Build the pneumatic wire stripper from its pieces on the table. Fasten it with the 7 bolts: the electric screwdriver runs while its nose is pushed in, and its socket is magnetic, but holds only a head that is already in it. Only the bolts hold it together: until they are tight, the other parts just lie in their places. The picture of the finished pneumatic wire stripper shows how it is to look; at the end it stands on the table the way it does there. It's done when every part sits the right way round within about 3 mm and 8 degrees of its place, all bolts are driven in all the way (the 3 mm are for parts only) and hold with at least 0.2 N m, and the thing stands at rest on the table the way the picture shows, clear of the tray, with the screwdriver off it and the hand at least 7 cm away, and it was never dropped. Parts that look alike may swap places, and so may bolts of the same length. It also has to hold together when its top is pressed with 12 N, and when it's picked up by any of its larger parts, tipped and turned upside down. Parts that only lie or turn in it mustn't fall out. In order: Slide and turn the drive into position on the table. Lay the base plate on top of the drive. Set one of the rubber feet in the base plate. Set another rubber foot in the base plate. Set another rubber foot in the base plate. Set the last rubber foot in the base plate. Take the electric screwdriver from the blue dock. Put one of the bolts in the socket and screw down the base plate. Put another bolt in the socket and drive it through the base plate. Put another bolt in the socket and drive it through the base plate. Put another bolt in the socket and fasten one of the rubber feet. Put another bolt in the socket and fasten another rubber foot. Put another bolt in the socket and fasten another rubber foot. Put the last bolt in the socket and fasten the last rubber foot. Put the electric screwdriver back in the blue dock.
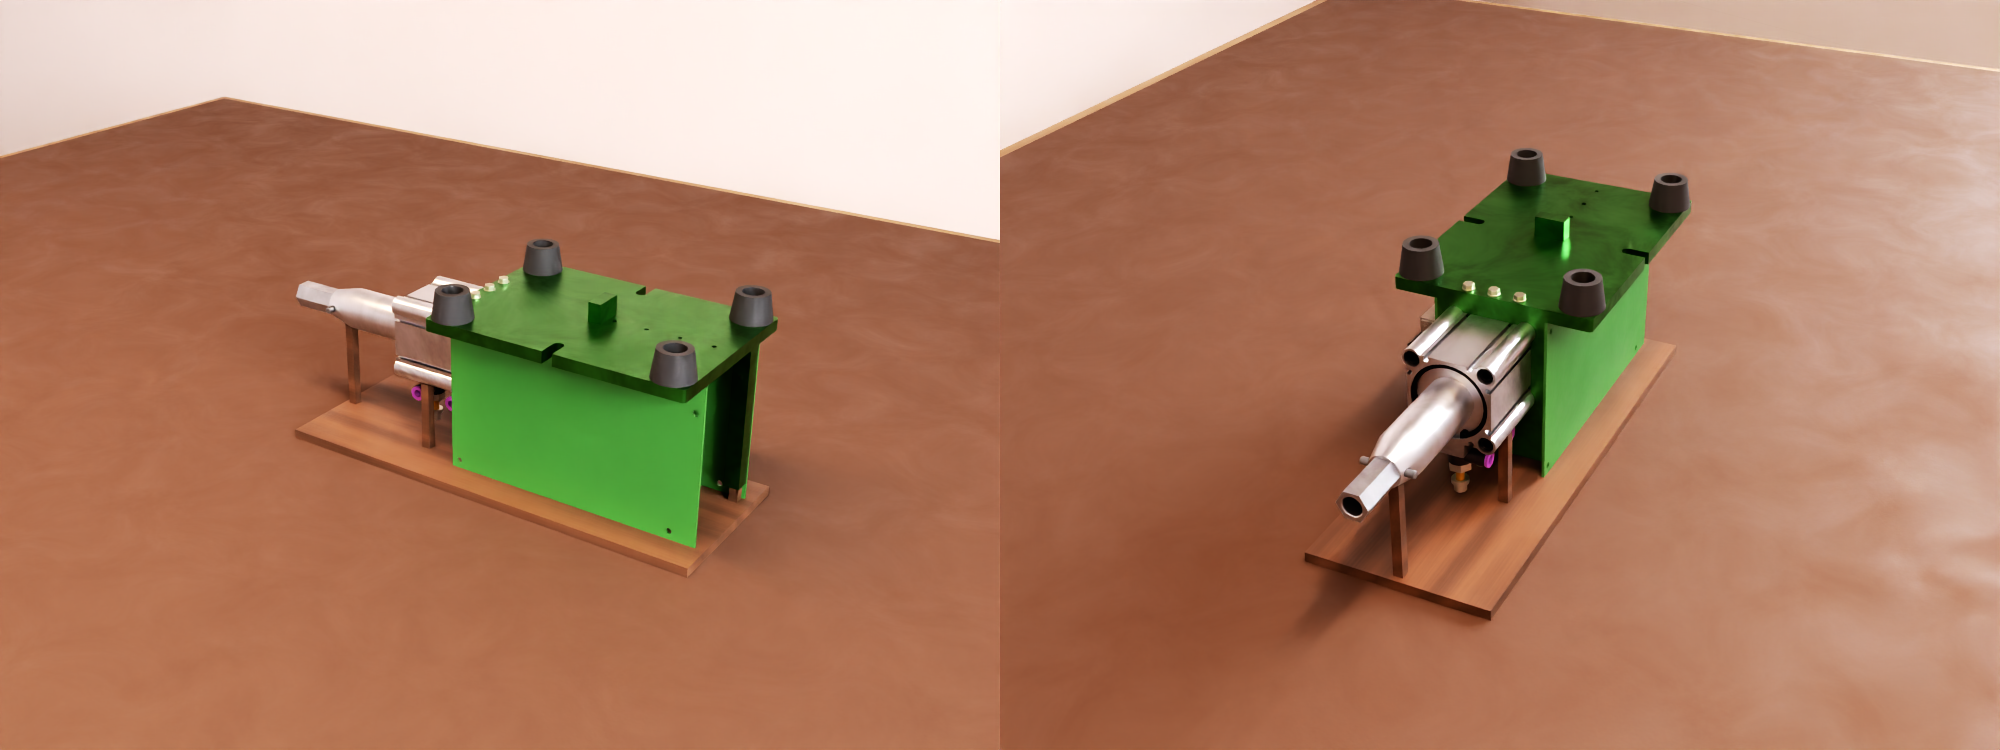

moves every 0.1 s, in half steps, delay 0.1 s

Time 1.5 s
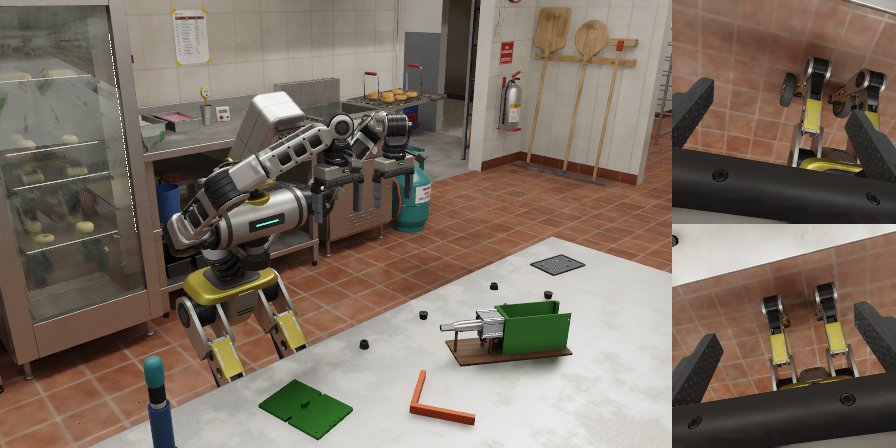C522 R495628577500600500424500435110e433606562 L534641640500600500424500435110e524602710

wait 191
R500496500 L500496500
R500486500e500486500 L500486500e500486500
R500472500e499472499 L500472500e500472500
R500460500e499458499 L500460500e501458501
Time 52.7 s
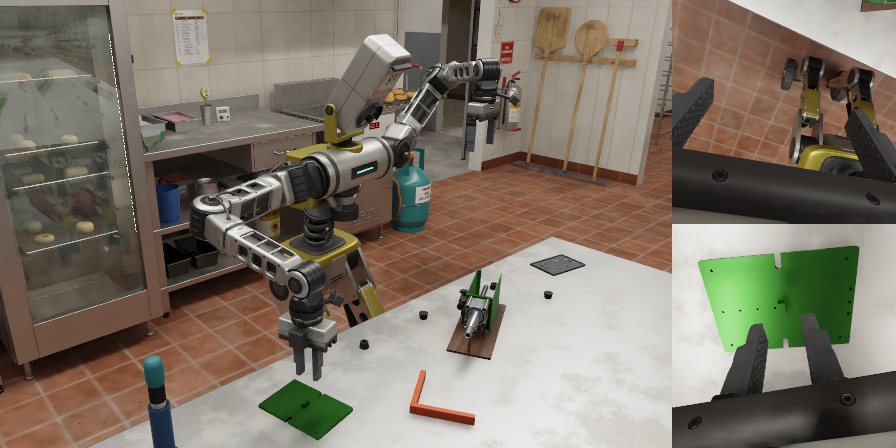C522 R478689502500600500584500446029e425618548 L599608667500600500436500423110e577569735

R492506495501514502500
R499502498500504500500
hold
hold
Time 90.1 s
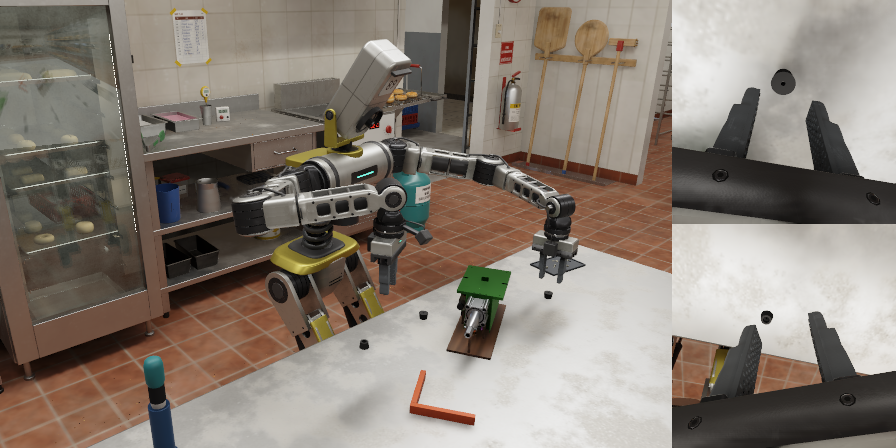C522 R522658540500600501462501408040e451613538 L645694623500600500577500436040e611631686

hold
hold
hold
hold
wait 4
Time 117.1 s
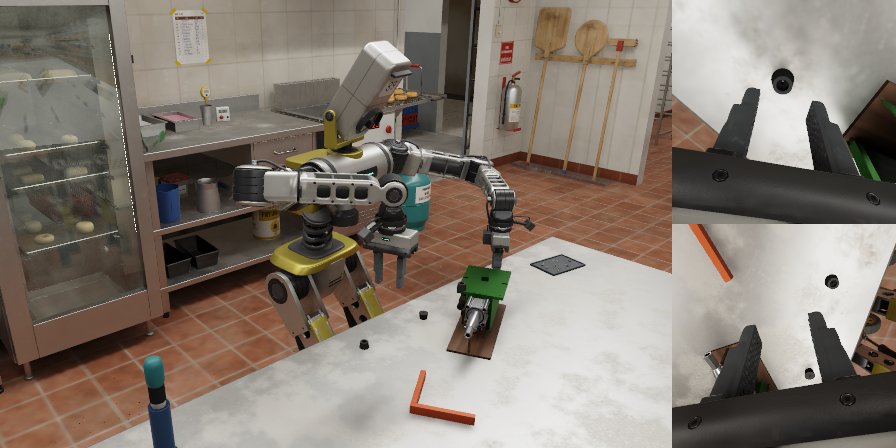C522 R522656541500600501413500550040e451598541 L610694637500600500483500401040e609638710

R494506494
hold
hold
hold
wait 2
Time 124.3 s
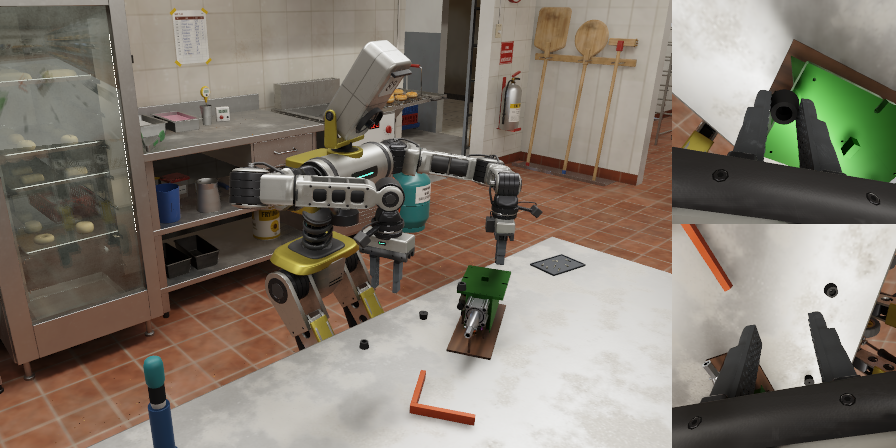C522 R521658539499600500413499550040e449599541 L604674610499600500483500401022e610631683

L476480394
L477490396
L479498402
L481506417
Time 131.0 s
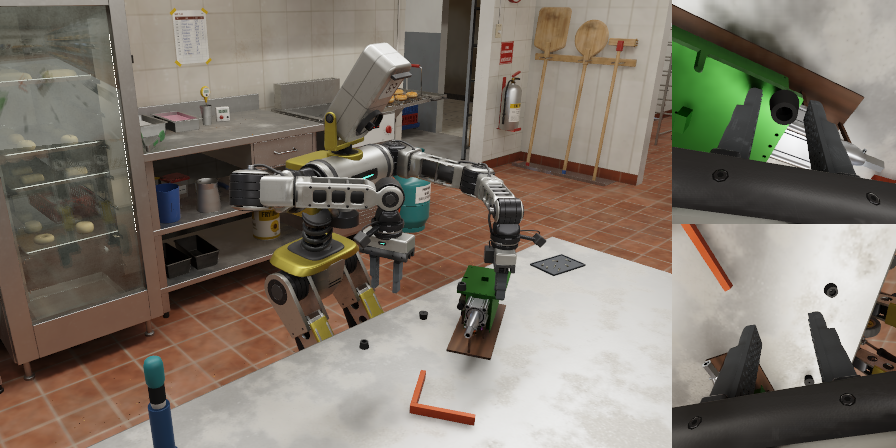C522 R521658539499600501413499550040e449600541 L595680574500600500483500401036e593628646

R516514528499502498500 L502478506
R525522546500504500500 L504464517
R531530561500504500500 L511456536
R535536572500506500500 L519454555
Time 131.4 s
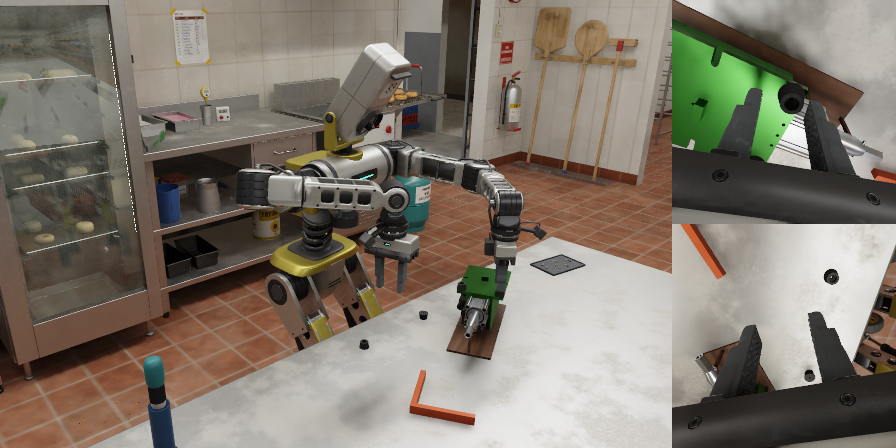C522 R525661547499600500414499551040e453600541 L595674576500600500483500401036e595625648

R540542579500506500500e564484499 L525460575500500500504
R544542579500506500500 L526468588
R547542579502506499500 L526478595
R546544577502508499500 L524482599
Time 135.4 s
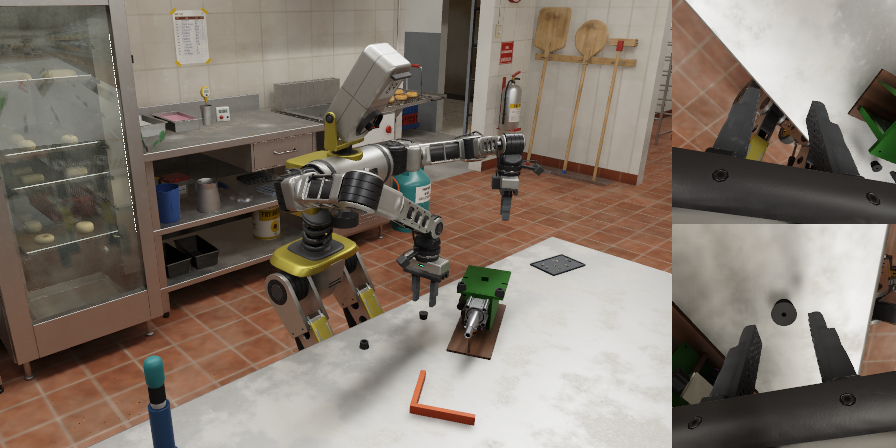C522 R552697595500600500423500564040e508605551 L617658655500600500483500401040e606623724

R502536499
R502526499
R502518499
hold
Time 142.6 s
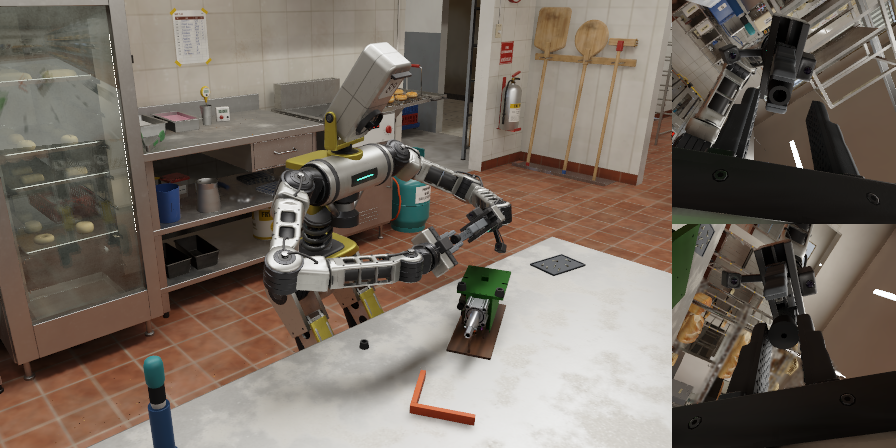C522 R570651596564500577446429545023e465646539 L575651600436500423554430454040e602655714

L485502488
L480502484
L480502480
L481502482
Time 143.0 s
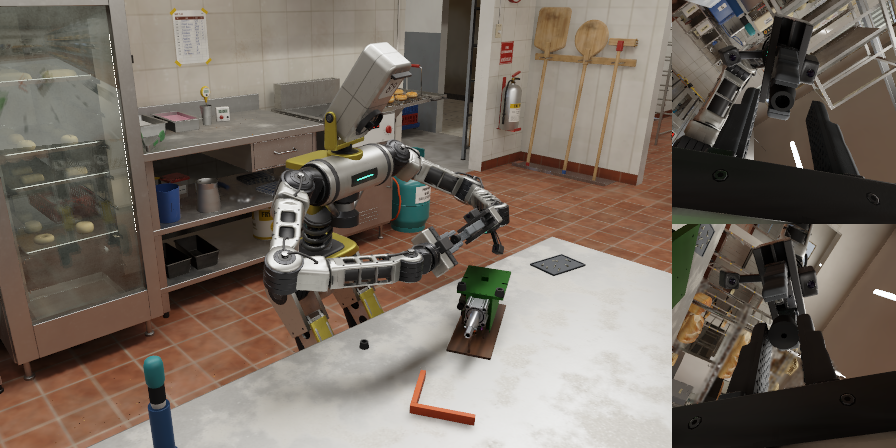C522 R571651596564500577446429545023e465646539 L573651598436500423554430454040e602656712

L487502487
L490500492
hold
hold
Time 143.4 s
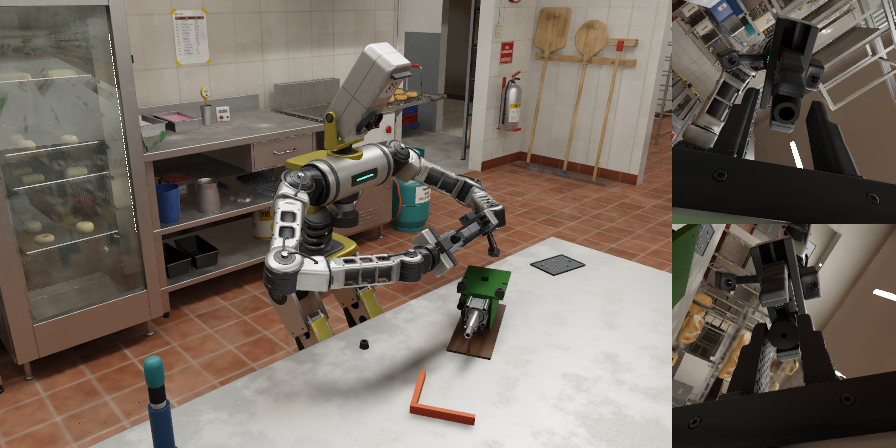C522 R570651596564500577446429545023e465646539 L569651595436500423554430454040e602657709

L500500500498500501460
hold
hold
hold
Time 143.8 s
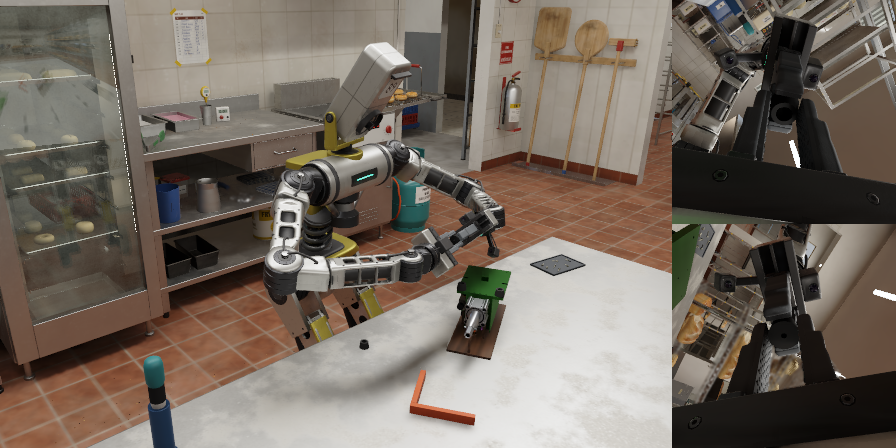C522 R570651596564500577446429545023e465646539 L569651595436499423555430455022e602657709

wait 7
L498502501502500499500
hold
hold
hold
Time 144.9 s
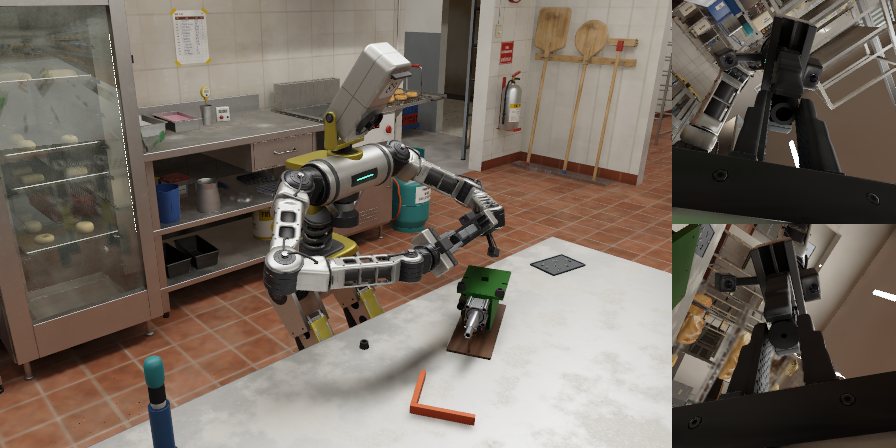C522 R570651596563500577446429545023e465646539 L569651595437500423555430455022e602657709

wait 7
R502498499500502500517
hold
hold
R498502501
R496502498 L503500501
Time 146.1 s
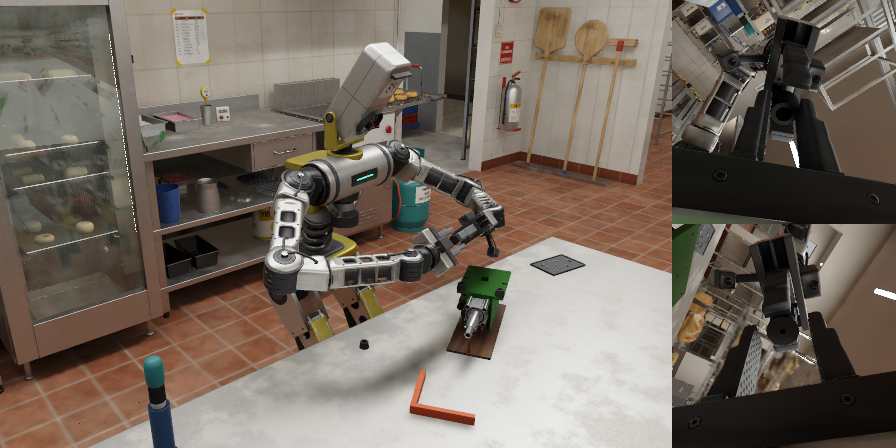C522 R571650596564500577446429545040e465646539 L569651595436500423555430455022e602657709

R491502489 L505500504
R481498479497500499500 L513500508502500496500
R472494468493498500500 L519498511511500491500
R462488456482498505500 L531500511523500480500
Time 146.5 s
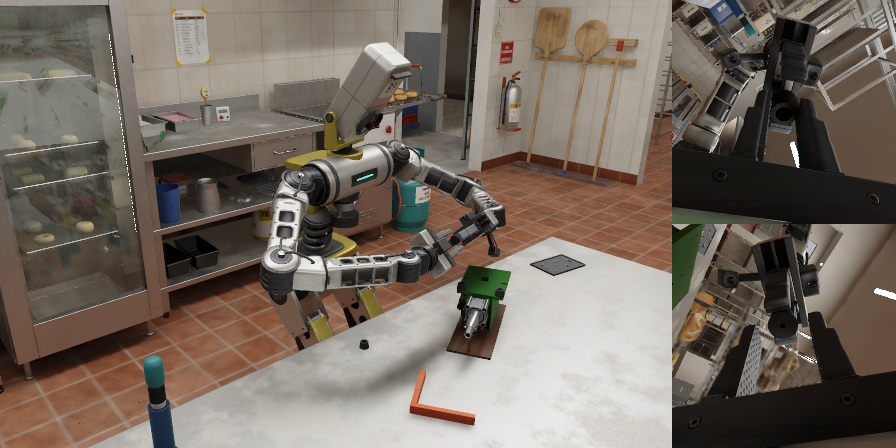C522 R568651593564501577446429546040e462645539 L570651596436501423554429454022e603656710

R454484444465498509500 L546508513537500469500
R446482435447494513500 L561520513550500460500
R437484429433488518500 L573532512559500452500e530402469
R431492423427486519500e467428500 L578542513561500448500
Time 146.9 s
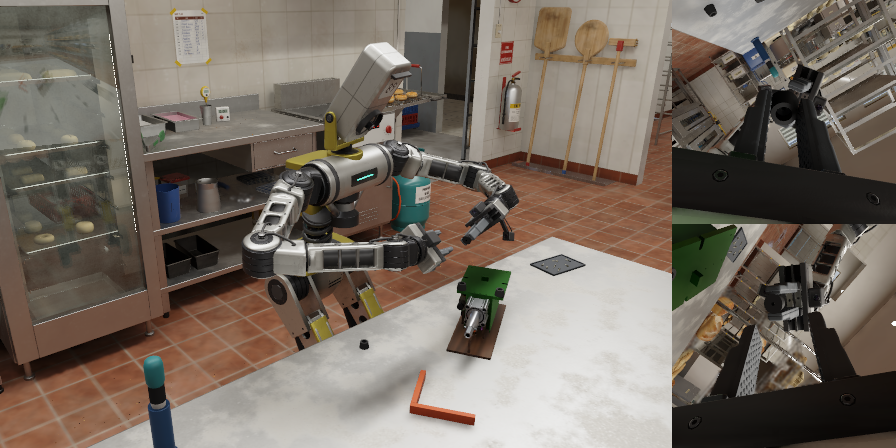C522 R559647582562523575448440561040e453633537 L580653598440533428539433437022e608641710

R429504417426482522500 L580548517563500447500
R428510416427478524500 L576550522563498447500
R426516412428474528500 L570550523563498447500
R425520411429470530500 L559546521560500449500
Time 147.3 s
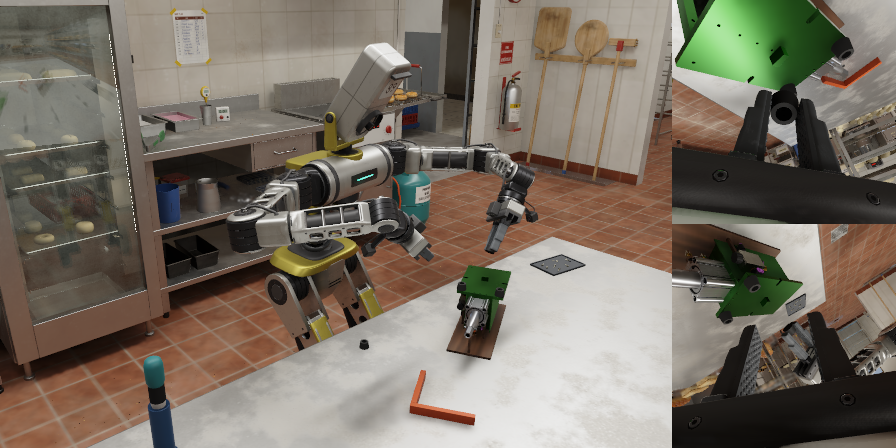C522 R544647565546568557446470579040e447621538 L596663602462581455518459411022e612625699

R428526411433468532500 L544540516556502454500
R435532418438468533500e512480500 L528532513545502463500
R443536432445468533500 L515522509531500475500e489478450
R458530454456474531500 L506512506517500486500
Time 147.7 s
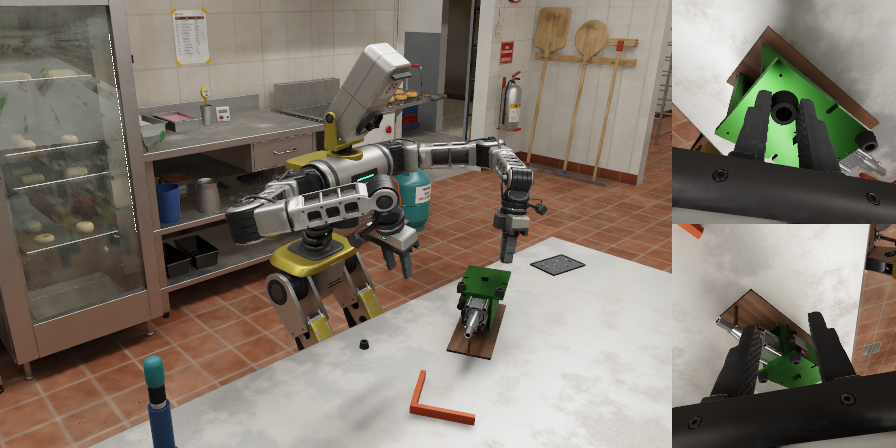C522 R528652546519596523433495574040e448617538 L607672606493599492510492401022e610617683

R474524474469482522500 L501504502507502493500
R488516489484488513500
R495508496494494506500
hold
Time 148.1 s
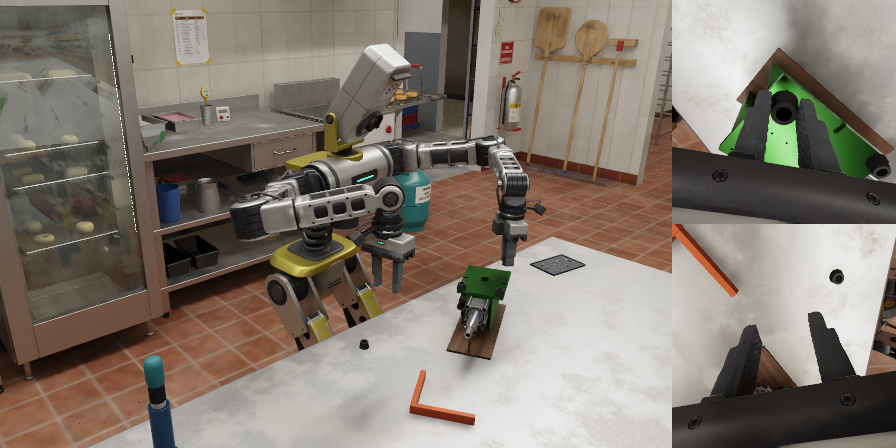C522 R522657539501600501423500564040e450615538 L608673607501600500509500400022e609615679

hold
hold
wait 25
L502502499
L502506499
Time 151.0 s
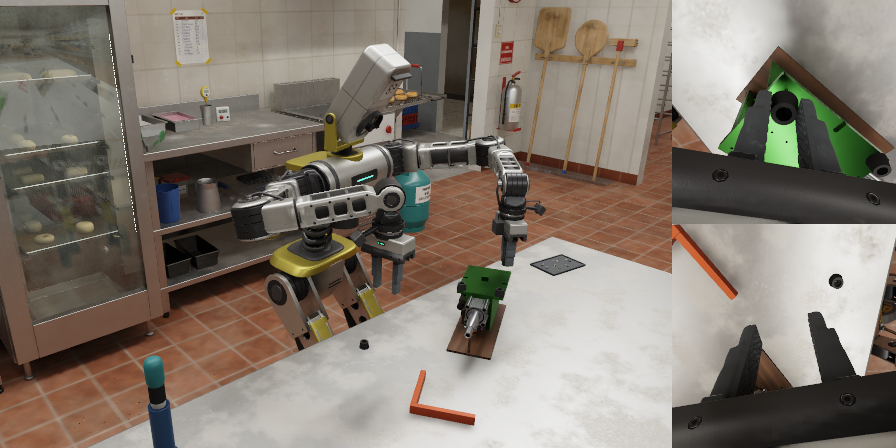C522 R521658539500600501423499564040e451615538 L608673607500600500509500400022e609615679

L502514499
L503520498
L503520498
L503518501
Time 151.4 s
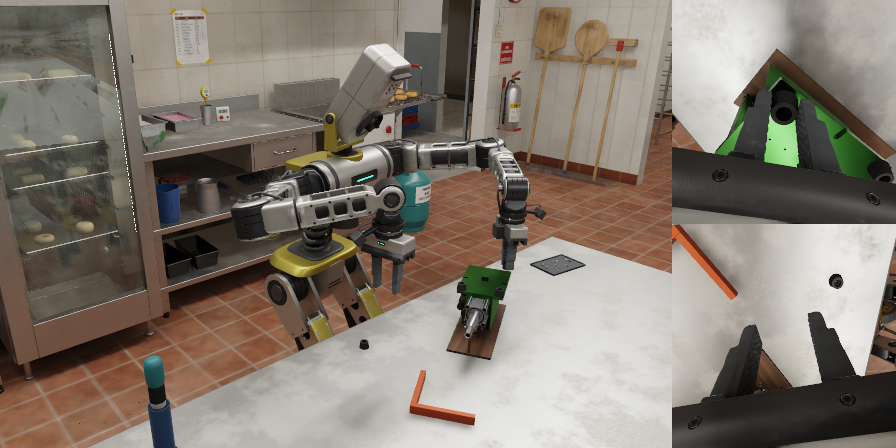C522 R521658539500600501423499564040e451615538 L608676606500600500509500400022e609616678

L503512501
L502508499
L500504500
L498502501500500500515
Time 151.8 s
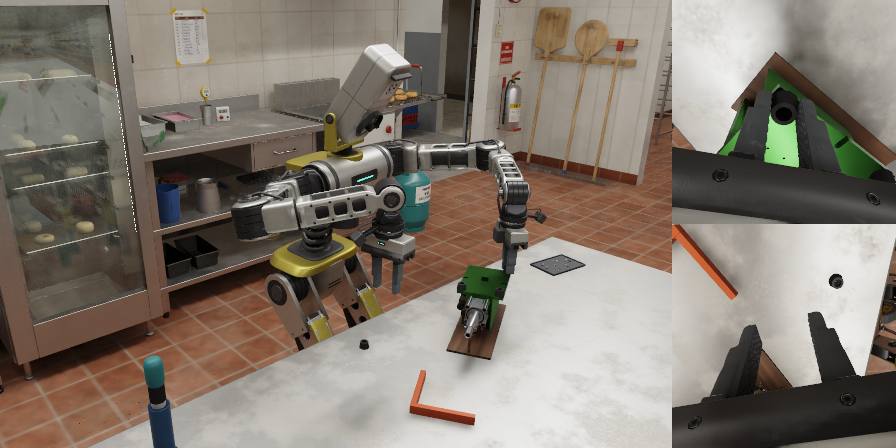C522 R522658539500600501423499564040e451615538 L609679606500600500509500400022e610617678

L500502500500500500514
hold
L500498500
L500496500
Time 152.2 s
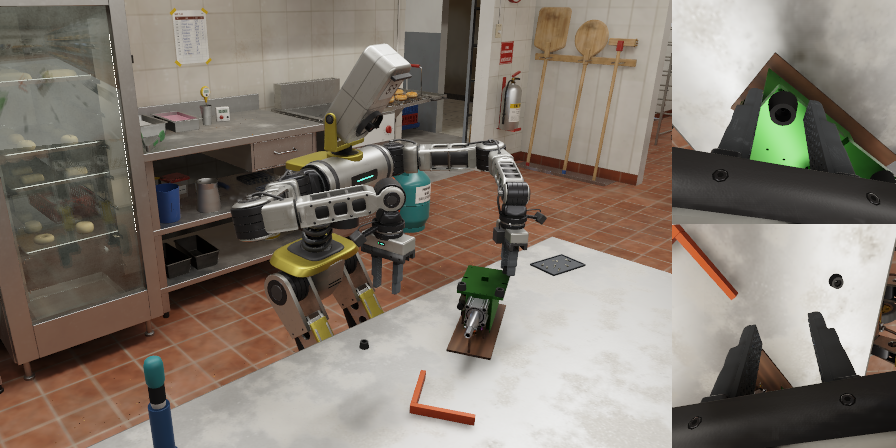C522 R522658539500600501423499564040e451615538 L609679606500600500509500400036e610618678

L500496500
L500498500
hold
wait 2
Le502532503
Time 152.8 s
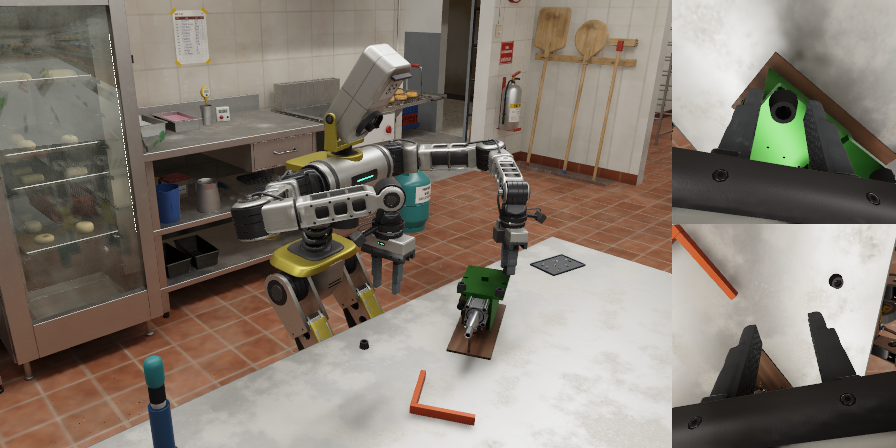C522 R521658539500600501423499564040e451615538 L609678606500600500509500400036e610617678

hold
hold
hold
hold
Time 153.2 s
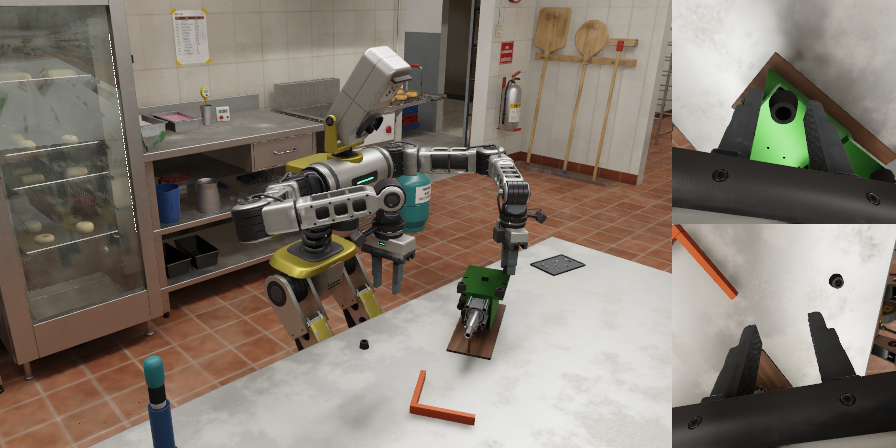C522 R522658539500600501423500564040e451616538 L609678606500600500509500400036e610621678

hold
hold
L500494500
L500478500
L500462500
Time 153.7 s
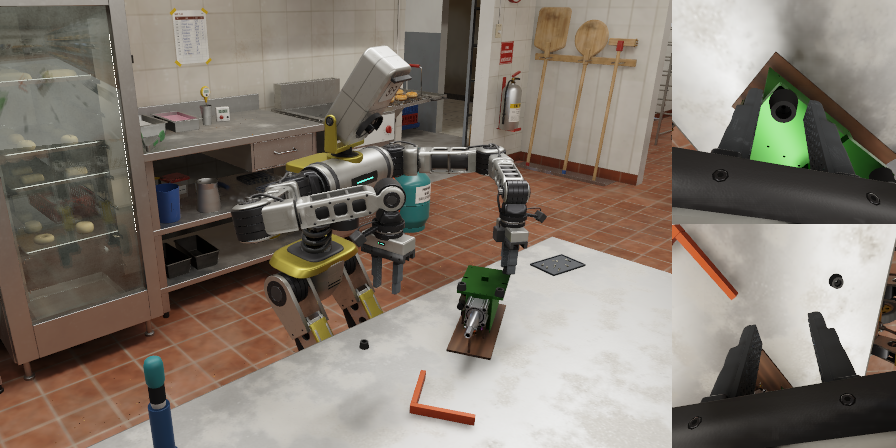C522 R522658539500600501423499564040e451616538 L609677606500600500509500400036e610621678

L500452500
L501454502
L500474500
hold
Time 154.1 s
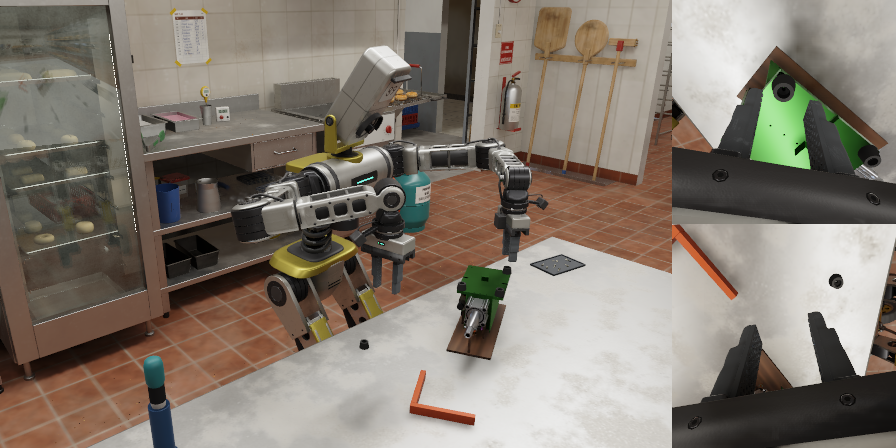C522 R521658539500600501423499564040e451616538 L609668606500600500509500400036e609617679

hold
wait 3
B500500497
R494500499500502500500 L498500494 B500500492
R486500497500504500500 L494500487500502500500 B500500485
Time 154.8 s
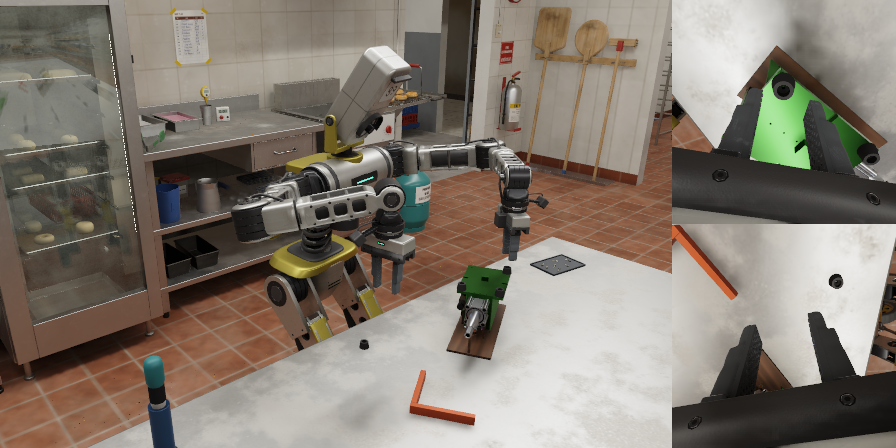C522 R521658539500600501423499564040e450616538 L609668606500600500509500400036e609617678

R479500494500504500500 L489500481500506500500 B500500479
R477500494500504500500 L487500477500506500500 B500500473
R475500496500506500500 L488500477500506500500 B500500467
R475500496500506500500 L488500477500506500500 B500500461
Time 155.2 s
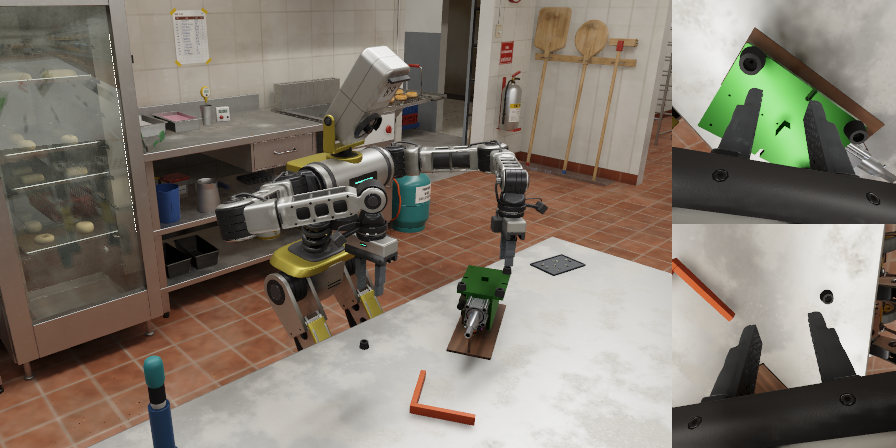C522 R510658537500600501429499571040e440617541 L603668596500600500500500400036e609617668

R475500497500506500500 L487498480500506500500 B500500455
R476500499500506500500 L485498482500506500500 B500500449
R476500500500506500500 L485500481 B500500444
R479500501500504500500 L485500481500504500500 B500500440
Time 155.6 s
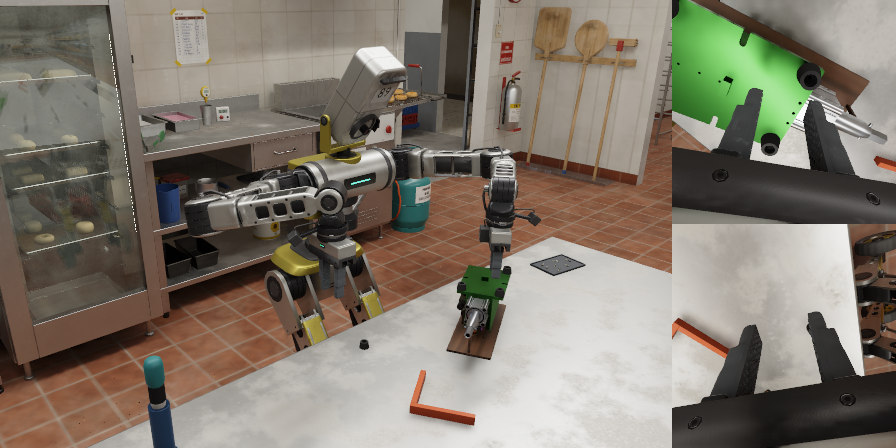C522 R488658536500600501443500582040e420618552 L590668577500600500482500402036e606617648

R480500501500504500500 L487500485500504500500 B500500436
R482498503500504500500 L486500488499506502500 B500500431
R482500504500504500500 L486500489 B500500427
R485500504500504500500 L485500490498504499500 B500500424
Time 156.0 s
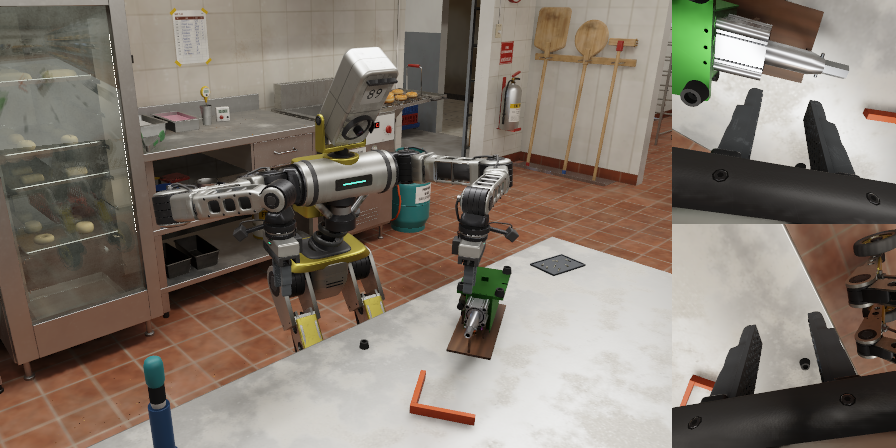C522 R460658540500600500463500593040e397619570 L569668557500600500461500408036e599617623

R486500503 L486500492 B500500422
R488500505500502500500 L489500494500502500500 B500500419
R490500507500502500500 L491498496500502500500 B500500417
R492500505500504500500 L491500496 B500500415
